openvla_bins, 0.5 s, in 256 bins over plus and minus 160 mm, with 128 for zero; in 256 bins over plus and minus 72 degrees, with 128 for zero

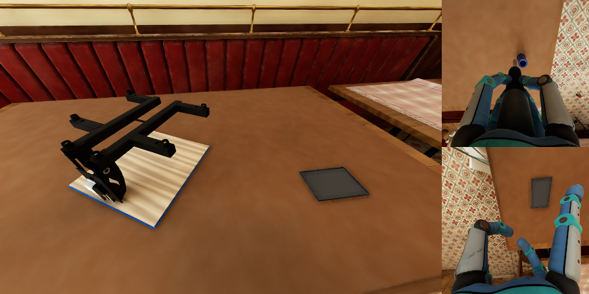R 351 -39 126, 0 74 67, 67 -50 55, 14, tips 0 -14 112, 92 0 112, 0 14 111, -90 0 114. L -639 6 103, 3 75 67, 78 40 -48, 22, tips 0 17 122, 17 0 123, 0 -18 122, -18 0 123. Base. Head 12 42. Camera 1124, 0 -74 -67

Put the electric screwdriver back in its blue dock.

128 128 128 128 128 128 29 128 128 128 128 128 128 128 128 128 128 128 128 116 156 120 128 128 128 14 128 128 128 128 128 128 128 128 128 128 128 128 128 128 128 128 128
